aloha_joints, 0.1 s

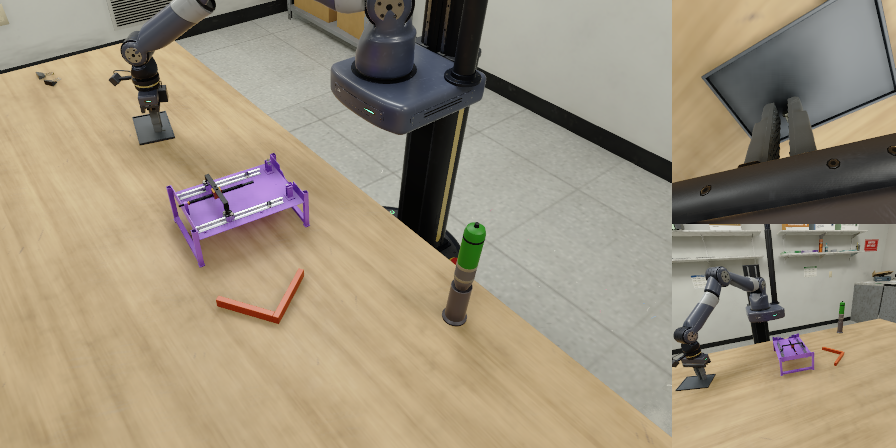R joints 40 82 43 0 55 -14, 530 -396 21, -1 0 -100, -43 -90 0, 11. Torso joints 590. Base. Camera 928 939 842, -45 -59 -67, -80 60 1
[0.700, 1.437, 0.745, -0.001, 0.962, -0.249, 0.10, 0.590, 0.000, 0.000, 0.000]

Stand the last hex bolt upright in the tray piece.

[0.700, 1.447, 0.735, -0.001, 0.961, -0.249, 0.10, 0.590, 0.000, 0.000, 0.000]
